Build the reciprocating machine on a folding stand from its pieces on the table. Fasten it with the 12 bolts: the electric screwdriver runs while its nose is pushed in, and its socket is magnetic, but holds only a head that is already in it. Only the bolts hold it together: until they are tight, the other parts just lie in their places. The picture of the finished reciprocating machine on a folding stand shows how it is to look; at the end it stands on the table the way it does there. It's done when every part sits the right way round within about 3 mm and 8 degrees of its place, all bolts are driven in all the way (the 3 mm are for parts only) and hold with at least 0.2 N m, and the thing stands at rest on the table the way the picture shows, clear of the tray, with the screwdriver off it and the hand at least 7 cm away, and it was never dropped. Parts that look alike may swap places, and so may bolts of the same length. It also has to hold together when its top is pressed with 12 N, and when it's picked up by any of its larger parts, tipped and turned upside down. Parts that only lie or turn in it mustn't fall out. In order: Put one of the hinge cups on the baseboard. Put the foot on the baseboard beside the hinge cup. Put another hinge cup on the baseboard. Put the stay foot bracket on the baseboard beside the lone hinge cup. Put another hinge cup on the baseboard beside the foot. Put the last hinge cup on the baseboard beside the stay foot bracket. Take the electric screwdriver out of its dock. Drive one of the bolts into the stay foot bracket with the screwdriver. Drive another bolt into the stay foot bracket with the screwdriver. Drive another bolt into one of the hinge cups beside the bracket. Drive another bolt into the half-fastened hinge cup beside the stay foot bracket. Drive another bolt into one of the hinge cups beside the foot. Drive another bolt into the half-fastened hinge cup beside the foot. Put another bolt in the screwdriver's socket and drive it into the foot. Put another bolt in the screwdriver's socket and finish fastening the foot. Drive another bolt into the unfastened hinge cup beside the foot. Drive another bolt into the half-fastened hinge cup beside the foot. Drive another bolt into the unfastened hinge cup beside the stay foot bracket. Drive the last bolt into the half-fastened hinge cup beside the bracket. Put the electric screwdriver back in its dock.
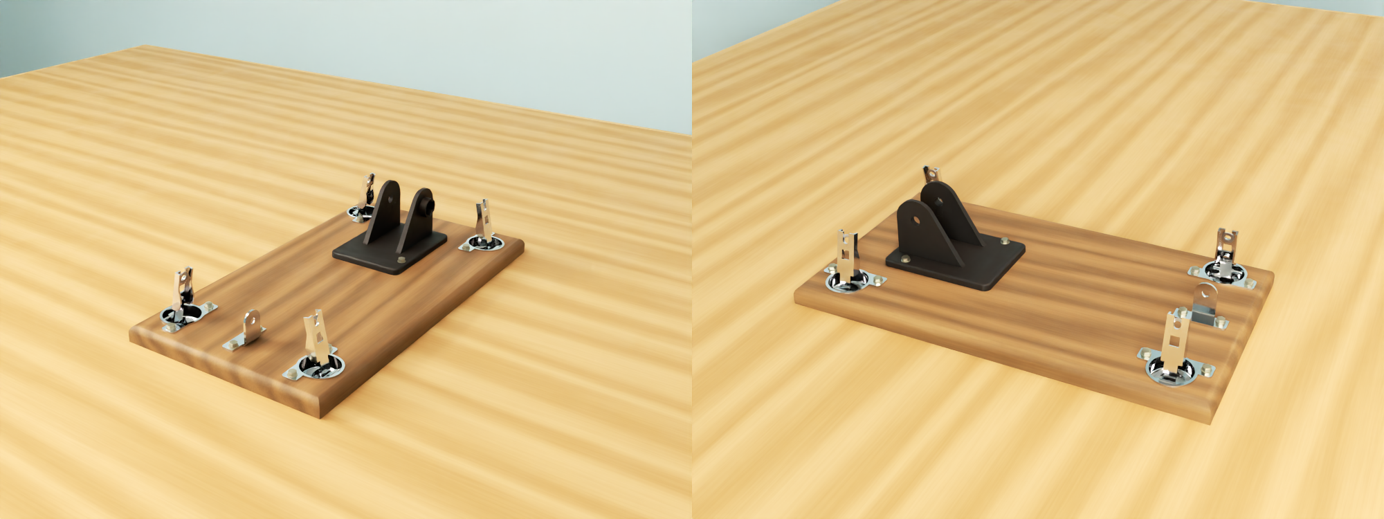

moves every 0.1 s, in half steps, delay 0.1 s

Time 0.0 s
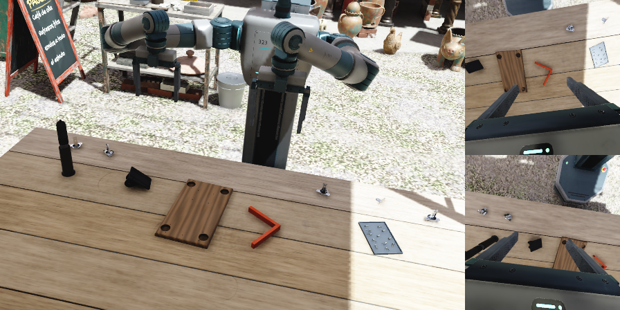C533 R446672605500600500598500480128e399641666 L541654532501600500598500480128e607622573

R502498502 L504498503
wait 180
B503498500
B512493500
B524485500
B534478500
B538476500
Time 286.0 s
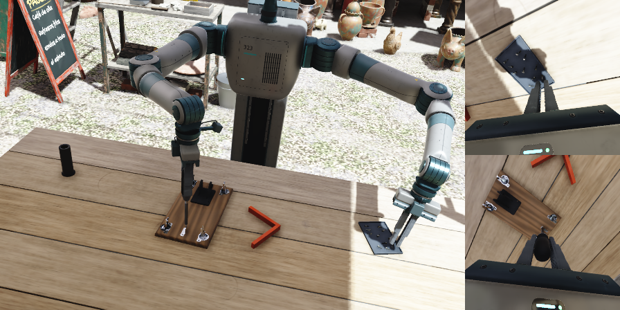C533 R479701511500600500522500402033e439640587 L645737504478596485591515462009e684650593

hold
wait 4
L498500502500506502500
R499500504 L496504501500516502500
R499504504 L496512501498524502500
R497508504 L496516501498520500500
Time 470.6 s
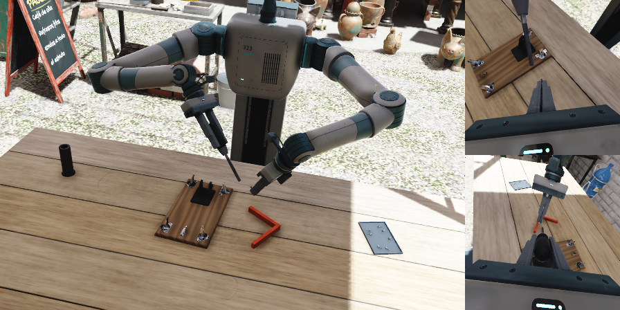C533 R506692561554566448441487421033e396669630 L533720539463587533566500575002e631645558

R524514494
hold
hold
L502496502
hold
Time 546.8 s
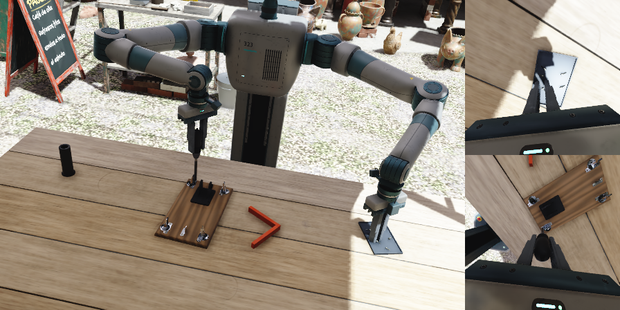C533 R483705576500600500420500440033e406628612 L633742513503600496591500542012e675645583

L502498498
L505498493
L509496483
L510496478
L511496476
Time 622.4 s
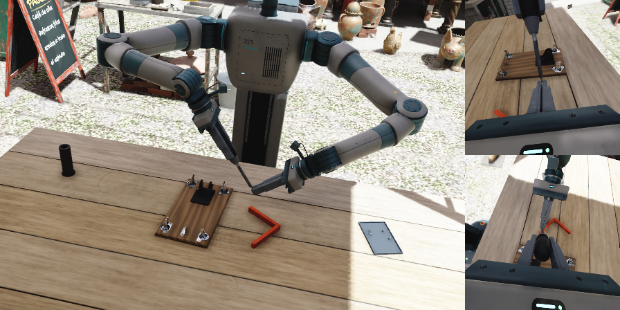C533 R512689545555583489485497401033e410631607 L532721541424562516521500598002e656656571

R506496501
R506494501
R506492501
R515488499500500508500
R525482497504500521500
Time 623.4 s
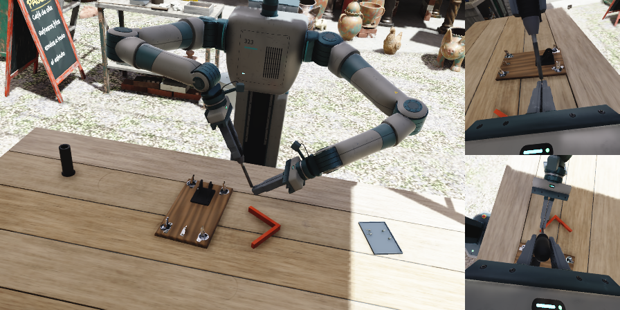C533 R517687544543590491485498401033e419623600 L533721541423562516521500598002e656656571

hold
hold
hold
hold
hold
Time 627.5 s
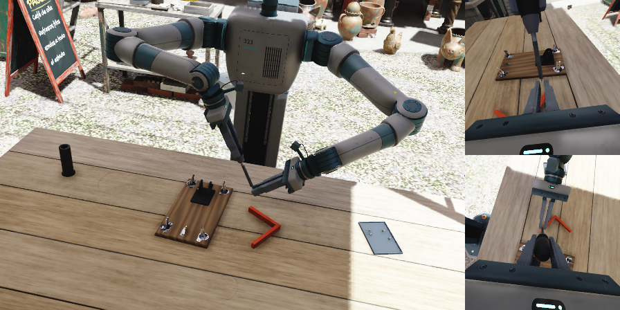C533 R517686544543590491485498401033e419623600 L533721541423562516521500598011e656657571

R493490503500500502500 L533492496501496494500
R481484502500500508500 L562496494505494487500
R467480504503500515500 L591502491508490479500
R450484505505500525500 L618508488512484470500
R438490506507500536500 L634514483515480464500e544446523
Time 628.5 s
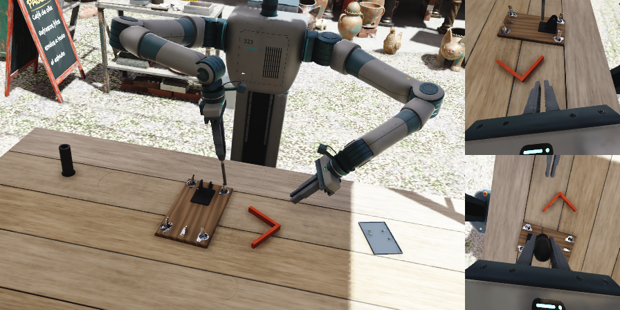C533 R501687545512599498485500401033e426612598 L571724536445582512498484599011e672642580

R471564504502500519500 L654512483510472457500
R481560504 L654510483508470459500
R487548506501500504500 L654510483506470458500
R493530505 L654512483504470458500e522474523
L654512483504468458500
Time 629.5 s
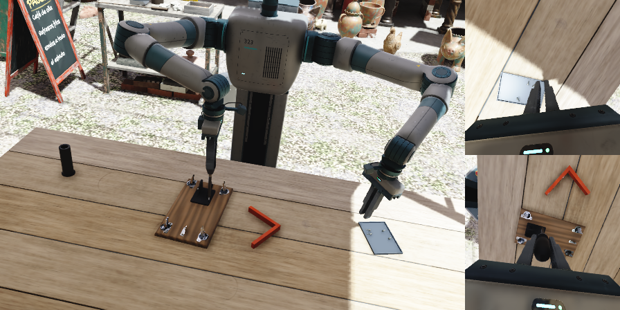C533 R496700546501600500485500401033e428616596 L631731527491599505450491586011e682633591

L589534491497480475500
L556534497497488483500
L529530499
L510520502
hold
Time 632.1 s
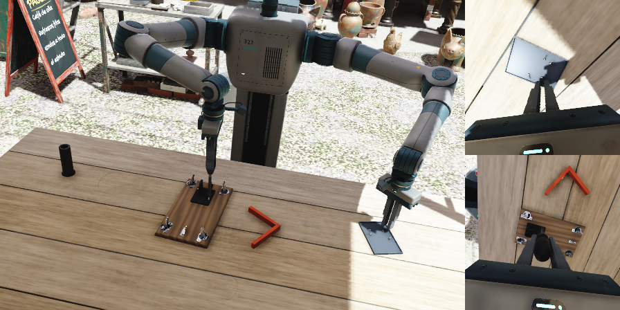C533 R496700546501600500485500401033e428616596 L646738525504600503440500580011e683635591

hold
hold
hold
hold
hold
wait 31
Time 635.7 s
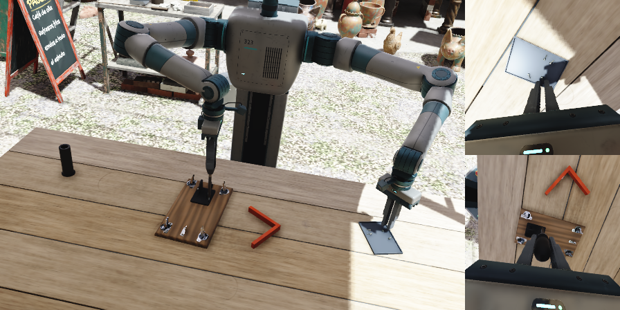C533 R496700546501600500485500401033e428616596 L646738525504600503440500580011e683635591

hold
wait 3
L494498499
R499500504 L485498493500498500500
R499504504 L474502487
R499508504 L469506484
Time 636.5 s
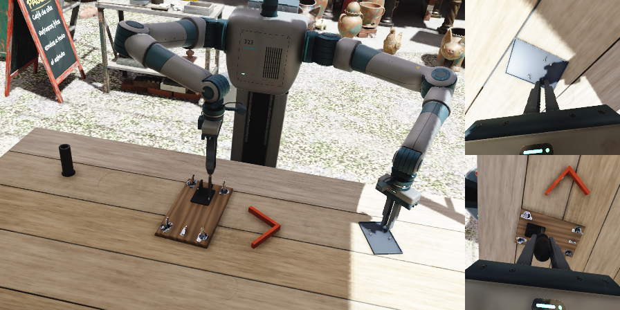C533 R496700546501600500485500401033e428617596 L644738524504600503440500580011e681636589

R497508504 L471510484
R497508504 L478514490
R497506504 L489516496
R499506504 L494514499
R500504502 L498510502
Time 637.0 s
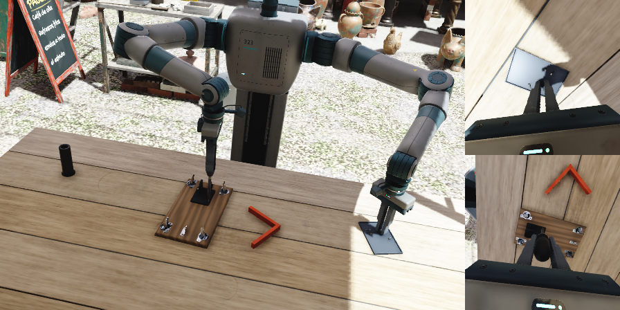C533 R496702546501600500485500401033e427618595 L641741522504600503439500580011e678637586

R500502502
L500502502
hold
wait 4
R500498502500500498500 L500498502500500500503
R500502500
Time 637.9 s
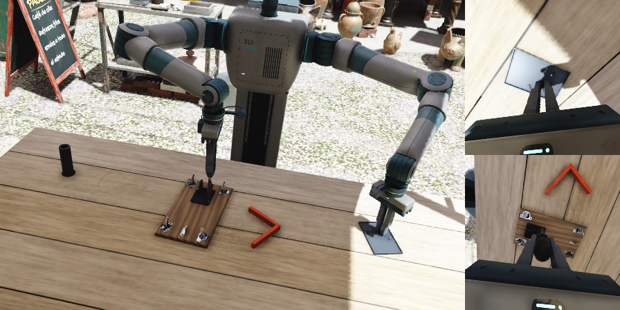C533 R496703546501600500485500401033e428618595 L640742522504600503439500580011e678638586

R500504500 L500498502500500500494
R500504502
R499502504 L500498502500500500497
R499500506498500498500
R497498506 L496498499
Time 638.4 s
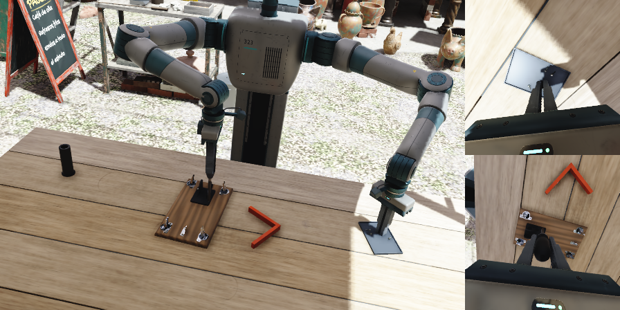C533 R496704546501600500485500401033e428619595 L641742522504600503440500580006e678638586

R496498501 L490496490500500500507
R498498500 L485494483
R500498498 L482494478e471496472
R502498500 L483494480
R502498502
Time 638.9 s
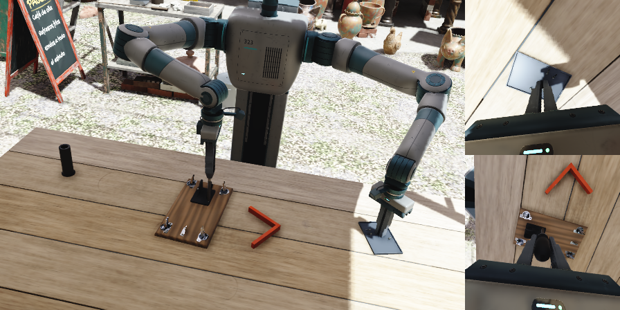C533 R496704546502600500486501401033e427618595 L639742519504600504439499580006e675637583

R499500504
hold
L498496502498500500515
L498498502500500500506
hold
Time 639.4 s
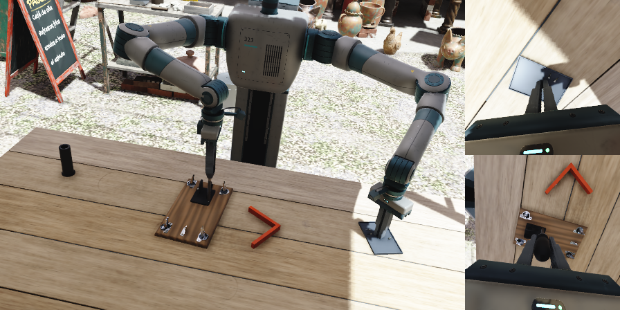C533 R496704546501600500485500401033e427618595 L638742518504600503440500580016e674637582

hold
hold
L500496502
L501496504
L509496508
L514496513
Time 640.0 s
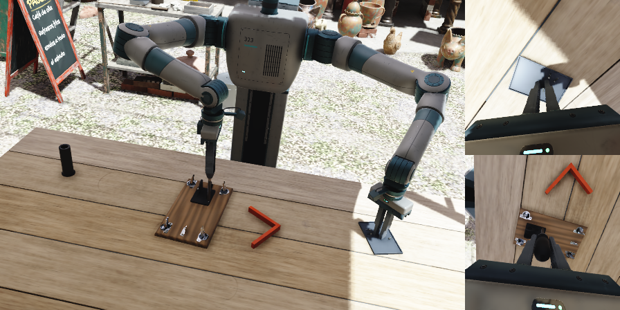C533 R496704546501600500485500401033e427618595 L638742518504600504440500580012e674637582

L519498518
L520498520
L520498520
L517498518
L510500512
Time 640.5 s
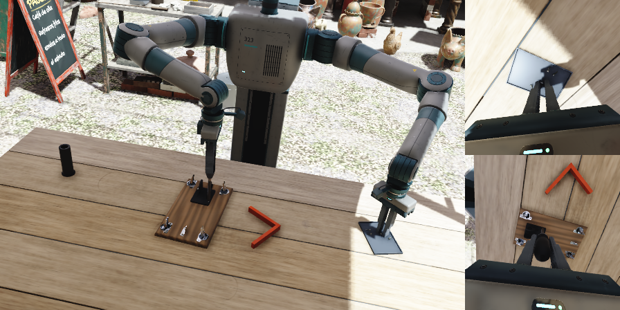C533 R496704546501600500485500401033e427618595 L642742521504600503440500580012e678637586

hold
hold
L500498502
L500498502500500498497
hold
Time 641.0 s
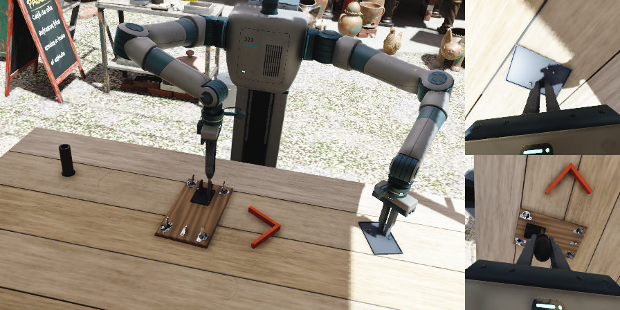C533 R496704546501600500485500401033e427618595 L643742522504600503440500580009e678637586

hold
hold
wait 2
L498498502498500500503
L498498502498500500503
L498498502500500500497
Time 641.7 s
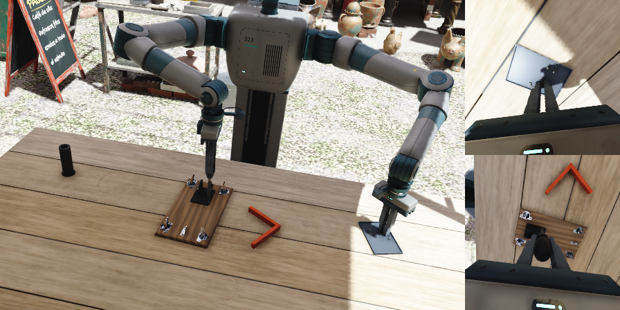C533 R496704546501600500485500401033e427618595 L643742522505600503439500580011e678637586

hold
hold
L500498502
hold
L500498502498500500495
hold
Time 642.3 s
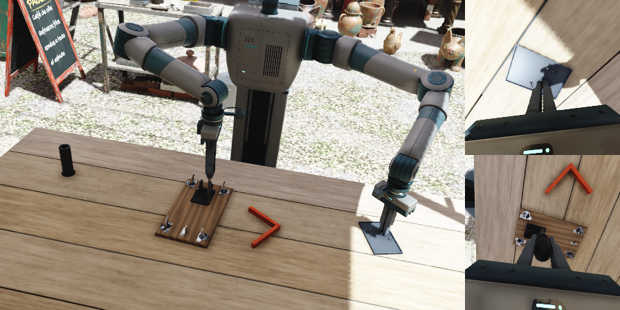C533 R496704546501600500485500401033e427618595 L643742522504600504440500580002e678637586

hold
L500498502500500500500
hold
hold
hold
hold
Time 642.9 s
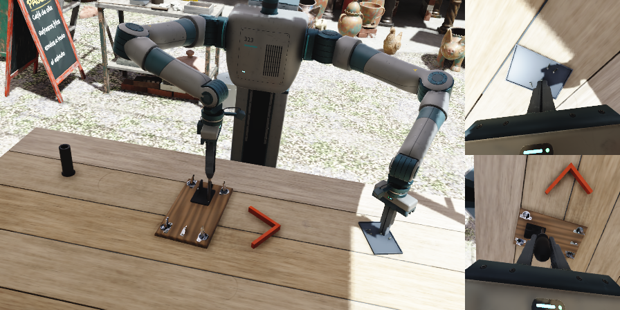C533 R496704546501600500485500401033e427618595 L643742522504600503439500580002e678637586

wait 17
L497494504
R499504504 L499488504
R499506504 L493474505500502502500
R499508504 L481456504501506506500
R500508502 L456444508502510513500
R500508502 L426438512504518521500
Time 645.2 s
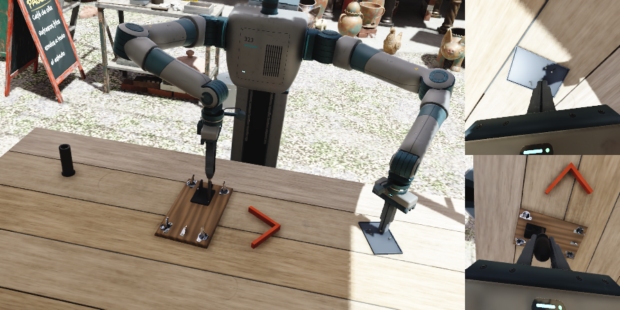C533 R496705546501600500485500401033e427618595 L640737522502600503442499581002e679635587

R500508502 L397444517505524527500
L373454522504528533500e486494487
R499508504e502510498 L359466525503530537500
L350476526501532539500e478508477
L346482525499532538500
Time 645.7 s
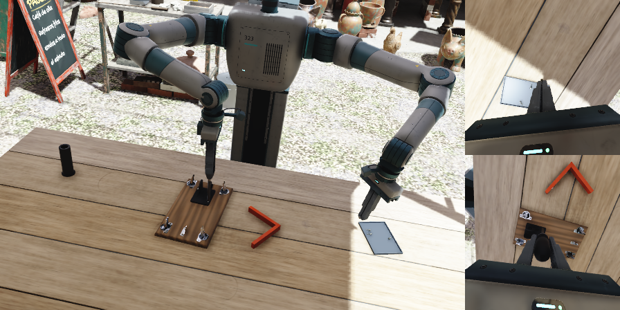C533 R496705546501600500485500401033e427618595 L617729526482598507459486590002e678635586

R500506502 L344482525497532538500
L346482527496530540500
L346482529494530540500e470526474
L348482527492528541500
R502506502 L348484527490528541500
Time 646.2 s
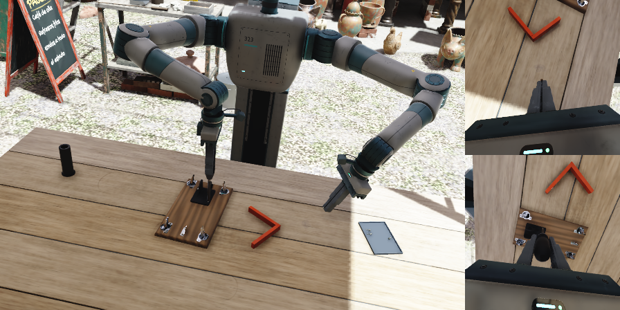C533 R496705546501600500486500401033e427619595 L587726531459591511483481597002e672639581

L348486527490528541500
R502508502 L350484528488526540500e459542472
L350482530488526542500
R499508504 L350482530486524542500
R499508504 L351482530486522542500
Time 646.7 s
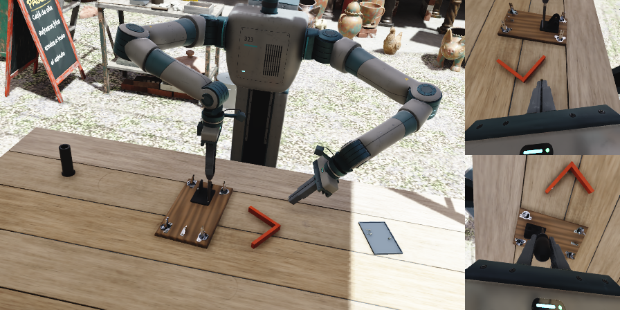C533 R496705546501600500485500401033e428619595 L558723536438578514506487599002e665647576

R499510504 L354482527484520540500e446556473
L371484524485518536500
L398486521486514528500
R501508504 L430490515490510518500
L461492511496504511500
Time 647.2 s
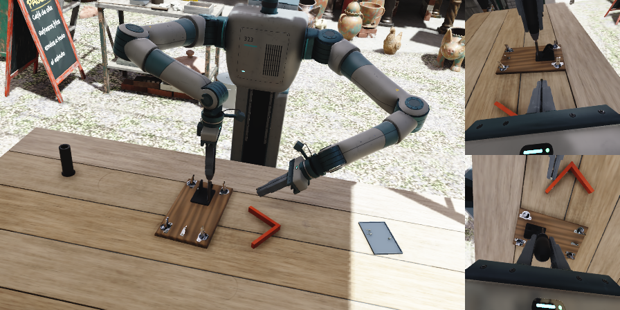C533 R495706546501600500486500401033e427619595 L534721541425564516519499598002e656656572

R501510504
hold
hold
hold
hold
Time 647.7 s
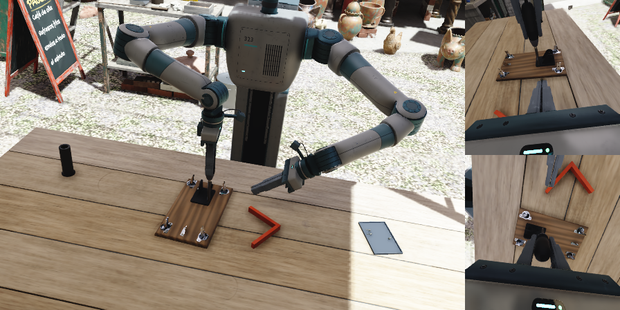C533 R496706546501600500486500401033e428619595 L532720541423562516520500598002e656657572

hold
hold
hold
hold
hold
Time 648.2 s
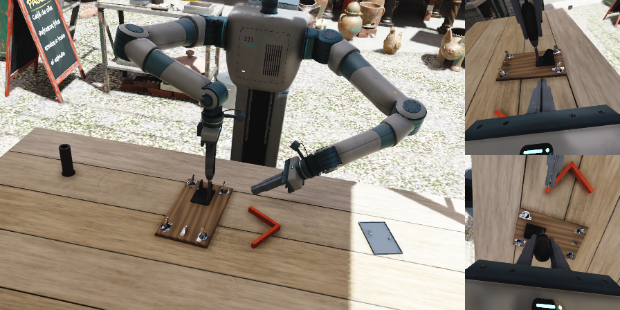C533 R496706546501600500486500401033e427619595 L532720541423562516520500598002e656657572

hold
hold
hold
hold
hold
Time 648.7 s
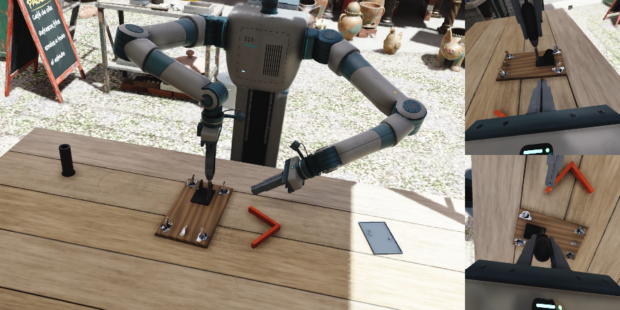C533 R496706546501600500485500401033e427619595 L532720541423562516520500598002e656657572

hold
hold
hold
R501504504
R501498504
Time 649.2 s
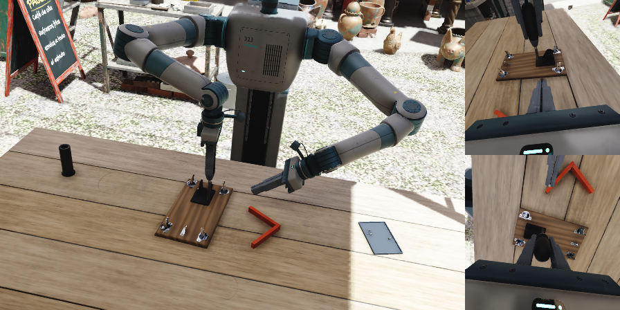C533 R496706546501600500486500401033e428619595 L532720541423562516520500598002e656657572

R501494504
hold
hold
hold
hold
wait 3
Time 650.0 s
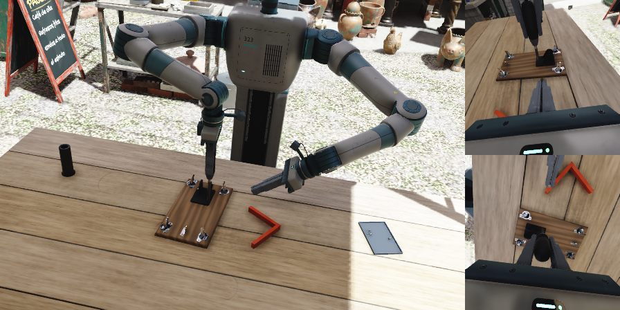C533 R496705546501600499485499401033e427618595 L532720541423562516520500598002e656657572

hold
hold
hold
hold
hold
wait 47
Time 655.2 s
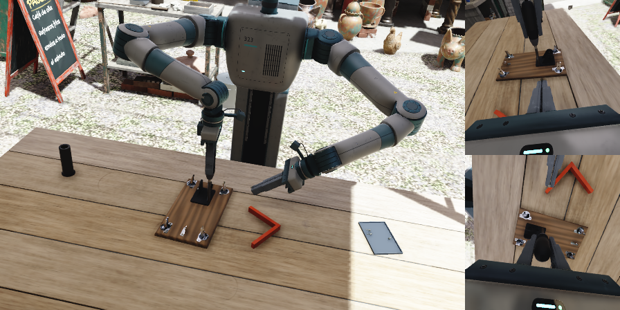C533 R496705546501600499485499401033e427618595 L532720541423562516520500598002e656657572

hold
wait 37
R498500500503500496500
R493500497505500493500
R484500489511500486500
R477500483516500481500
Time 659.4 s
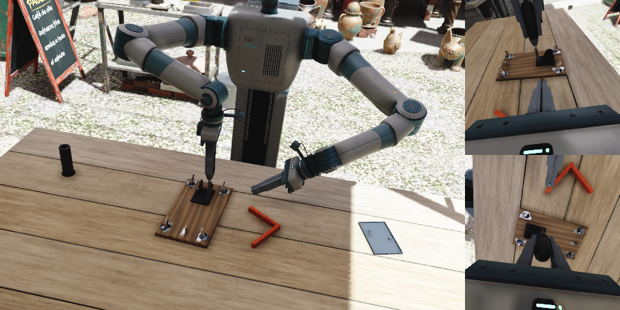C533 R495705546503600501486501401033e426620595 L532720541423562516520500598002e656657572

R472500476521500478500
R470502474523500476500
R470504474523500476500 L500498502
R470506474523500476500
R470510474523500476500
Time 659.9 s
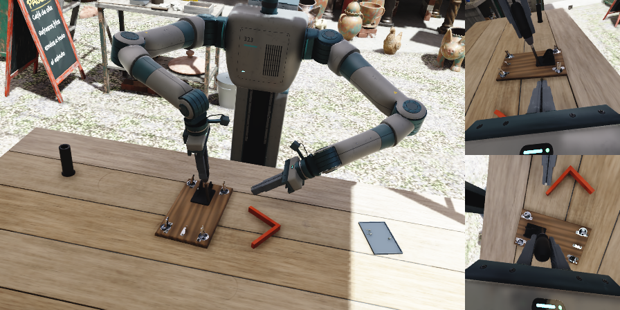C533 R490706541518597516487519403033e425628596 L532720541423562516520500598002e656657572

R470510474523500476500
R474508477521500478500
R476500479518500481500
R479480482
R483452484508502491500
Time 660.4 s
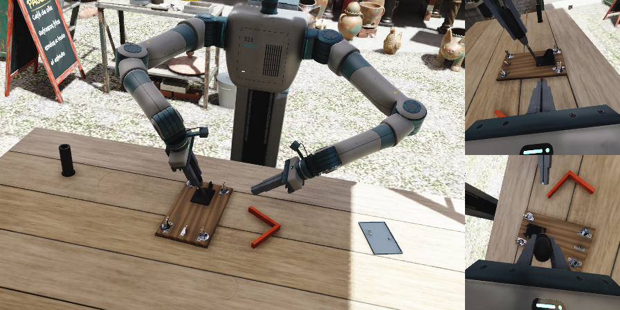C533 R485708536533589531492535407033e429636593 L532720541423562516520500598002e656657572

R488428488501502496500
R496414491497504495500
R516414503487506493500
R544420517478512490500
R567428531470516486500
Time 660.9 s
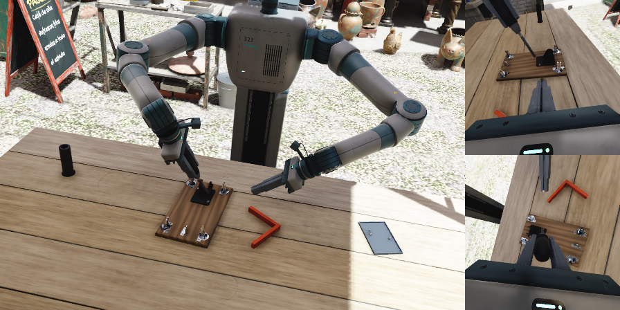C533 R484695533537588528491534406033e426629595 L532720541423562516520500598002e656657572

R583432547465520481500e421468560
R592438553463522479500
R596450553463522479500
R592470549467520479500
R584494539473516482500
